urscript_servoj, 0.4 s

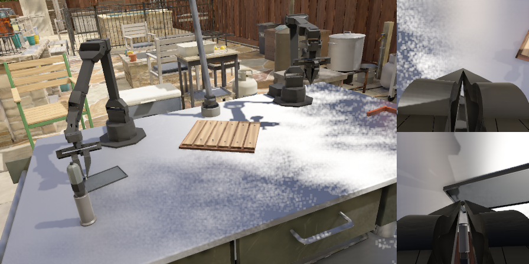R joints -41 2 137 61 26 85, 377 -641 30, 57 2 -82, -2 100 1, 6. L joints 24 -16 114 0 77 -1, 327 352 188, 8 -4 -100, -41 -91 0, 0. Camera 1384 -551 574, -86 29 -41, 35 93 -8
servoj([-0.7169, 0.0388, 2.3955, 1.0727, 0.4604, 1.4806]) # right
rq_move(232) # right
servoj([0.4125, -0.2710, 1.9824, 0.0044, 1.3416, -0.0157]) # left
rq_move(255) # left

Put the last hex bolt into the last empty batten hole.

servoj([-0.7169, 0.0011, 2.3836, 0.9850, 0.4875, 1.5672]) # right
rq_move(249) # right
